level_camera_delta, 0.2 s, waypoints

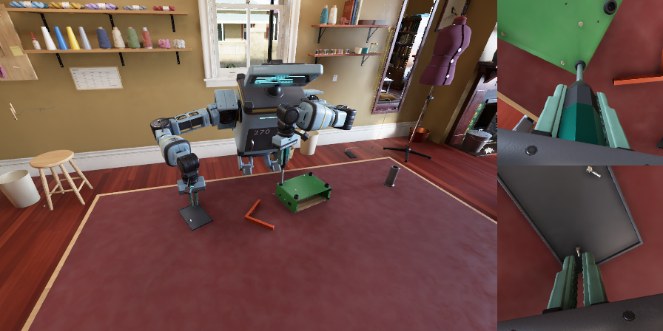R -246 659 786, -1 100 1, -94 0 -33, 8. L 151 476 850, 0 100 1, -75 1 -67, 31. Base. Camera 688, 0 51 86, 100 0 0

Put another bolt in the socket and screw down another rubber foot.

R500508500500500500501 L500486500500500500484 B500500500
